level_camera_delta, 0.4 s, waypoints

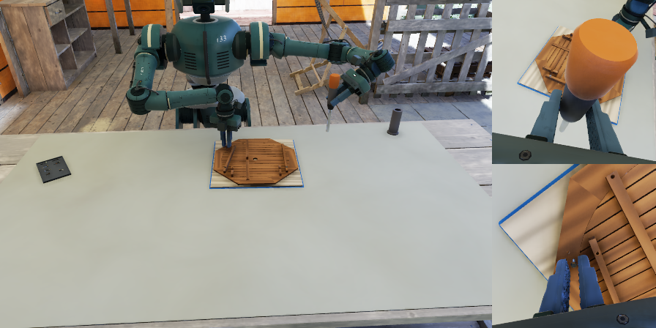R -87 754 1283, 0 100 0, 94 0 -34, 12. L 292 547 1219, -79 60 -16, -21 -1 98, 29. Base. Camera 793, -1 55 83, 100 1 0

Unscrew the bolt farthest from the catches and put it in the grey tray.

R500500501500559501488 L500499500500500500471 B500500500
